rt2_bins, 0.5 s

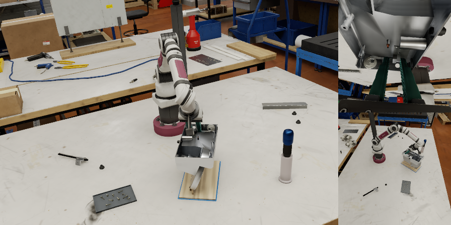R 355 -26 178, -49 32 -81, -55 -84 0, 22. Camera 1382 -471 818, -85 29 -45, 37 92 -10

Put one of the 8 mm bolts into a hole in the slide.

0 137 100 160 127 114 119 186
